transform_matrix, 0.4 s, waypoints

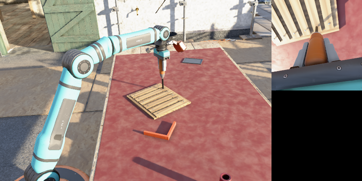R 722 562 168, 1 -1 -100, -49 87 -2, 34. Base. Camera 607 -869 832, -4 87 -49, 100 0 -8
matrix: -0.874 -0.487 0.012 0.722 -0.487 0.873 -0.012 0.562 -0.005 -0.016 -1.000 0.168; gripper: 0.034
base: 0.000 0.000 0.000

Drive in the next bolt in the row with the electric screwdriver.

matrix: -0.874 -0.486 0.015 0.722 -0.486 0.874 -0.008 0.562 -0.010 -0.014 -1.000 0.162; gripper: 0.025
